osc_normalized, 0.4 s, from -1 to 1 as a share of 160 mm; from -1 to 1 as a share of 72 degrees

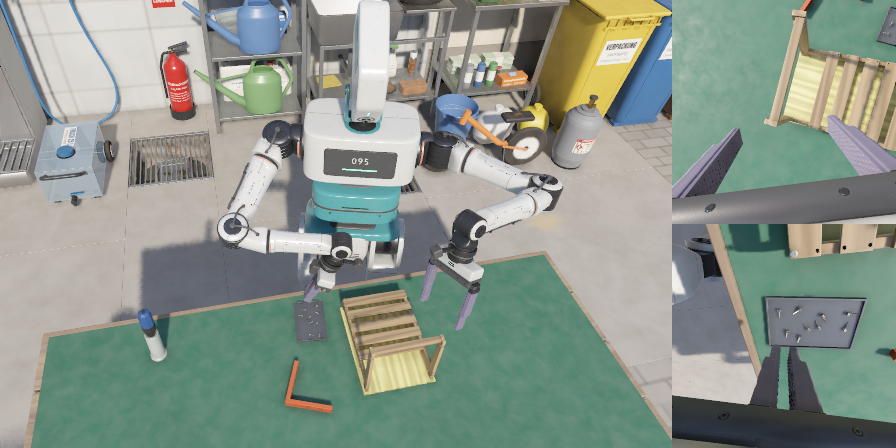R 319 -130 80, 0 -36 -93, 100 2 -1, 11. L 489 235 280, 29 -12 -95, -77 -62 -16, 116. Base. Camera 1306 -53 1395, -71 0 -71, -5 100 4

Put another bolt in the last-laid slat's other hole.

[0.014, -0.063, -0.202, -0.073, -0.008, -0.004, 0.83, 0.000, 0.000, 0.000, 0.000, 0.000, 0.000, -0.81, 0.000, 0.000, 0.000]
